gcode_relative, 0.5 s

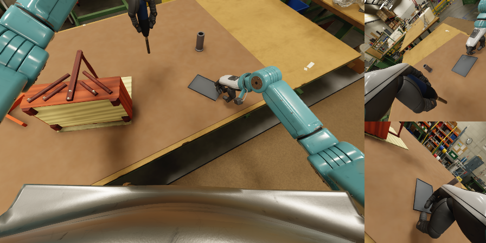R 543 -161 796, 0 4 -100, 83 55 2, 5, tips 18 32 106, 18 62 108, 7 43 74. L 660 135 1029, -2 3 -100, -70 71 3, 27, tips 15 -19 124, 23 -61 125, 7 -62 125. Base. Camera 129 1 1352, 46 1 -89, 2 -100 0

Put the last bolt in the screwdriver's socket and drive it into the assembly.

T1 G91 G1 X19.2 Y-1.7 Z4.0 A2.9 B2.4 C-18.7 S5.7
T2 G91 G1 X-24.5 Y-29.7 Z25.3 A-1.8 B0.2 C-11.0 S12.2
